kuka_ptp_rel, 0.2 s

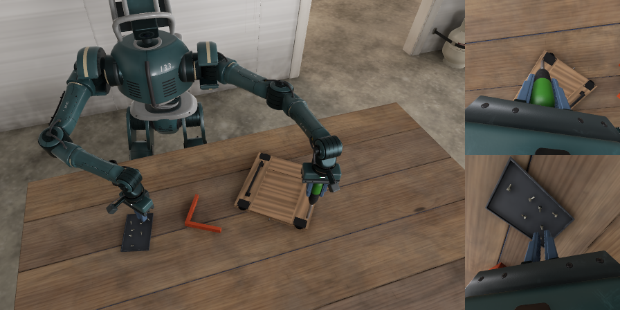R joints 75 19 -87 79 -104 86 100, 502 -59 797, 0 0 -100, -63 -78 0, 9. L joints 92 49 -84 37 -95 96 -19, 559 528 942, 0 0 -100, -13 -99 0, 32. Torso joints 334. Base. Camera 1207 192 1847, -68 7 -73, 10 100 0

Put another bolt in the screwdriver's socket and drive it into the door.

R: PTP_REL {A1 -0.88, A2 -0.41, A3 -0.14, A4 -0.76, A5 -0.72, A6 -0.62, A7 3.47}
R: GRIP(9.7)
L: PTP_REL {A1 -0.21, A2 -0.73, A3 -0.02, A4 -1.19, A5 -0.02, A6 -0.34, A7 -0.46}
L: GRIP(0.2)
